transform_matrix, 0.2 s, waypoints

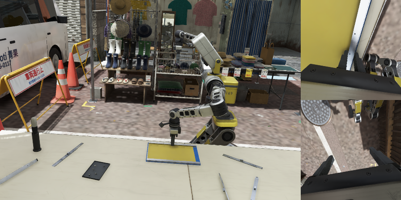R 309 -258 1199, -1 0 -100, 0 100 0, 110. L 317 385 776, 0 1 -100, 4 -100 -1, 19. Base. Camera 381 1866 1608, 6 -94 -34, -100 -8 5
right matrix: -1.000 -0.003 -0.008 0.309 -0.003 1.000 -0.001 -0.258 0.008 -0.001 -1.000 1.199; gripper: 0.110
left matrix: 0.999 0.035 0.004 0.317 0.035 -0.999 0.006 0.385 0.004 -0.006 -1.000 0.776; gripper: 0.019
base: 0.000 0.000 0.000

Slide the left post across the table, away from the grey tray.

right matrix: -1.000 -0.018 -0.008 0.308 -0.018 1.000 -0.001 -0.258 0.008 -0.001 -1.000 1.199
left matrix: 0.999 0.032 0.003 0.317 0.032 -0.999 -0.007 0.385 0.003 0.007 -1.000 0.776; gripper: 0.044
